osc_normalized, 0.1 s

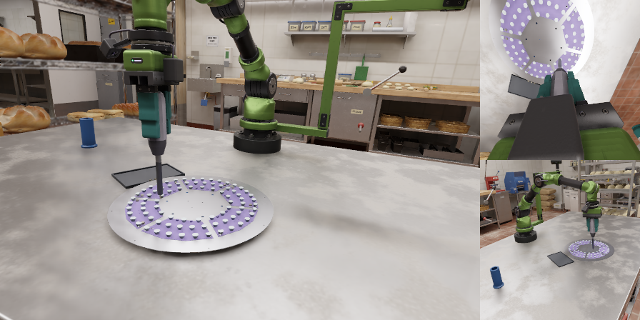R 545 3 159, 2 4 -100, 98 20 3, 30. Camera 933 319 263, -88 -36 -30, -39 92 5

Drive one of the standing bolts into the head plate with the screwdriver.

[0.096, 0.069, 0.002, -0.022, -0.015, 0.125, 0.99]
